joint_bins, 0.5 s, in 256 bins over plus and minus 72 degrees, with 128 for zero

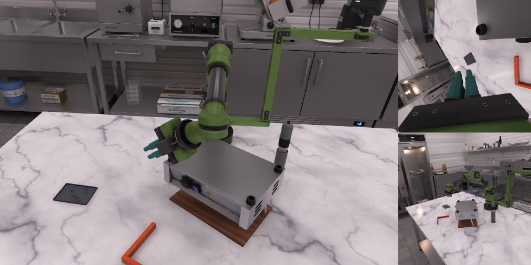R joints -1 40 -3 66 -86 123 -10, 445 -158 244, -37 -70 -62, 36 50 -79, 11. Camera 1017 -8 666, -85 -4 -53, -6 100 2

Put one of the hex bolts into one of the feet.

155 136 134 120 146 117 180 30
